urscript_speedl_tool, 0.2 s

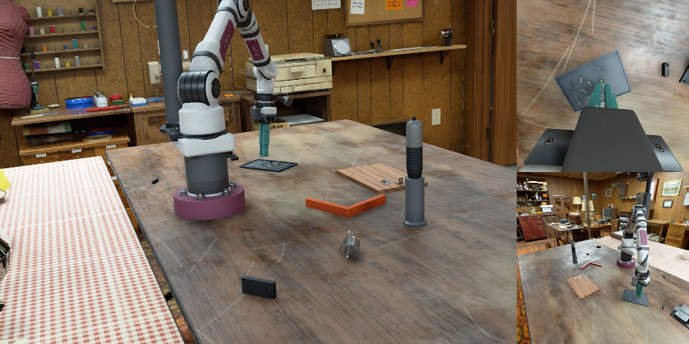R -11 409 1831, -9 99 -7, -43 2 90, 6. Camera 450, -2 25 97, 100 7 0

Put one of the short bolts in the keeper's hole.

speedl(in_tool([-0.065, -0.179, -0.070, 0.23, -0.45, 0.39]), a=5)
rq_move(244)
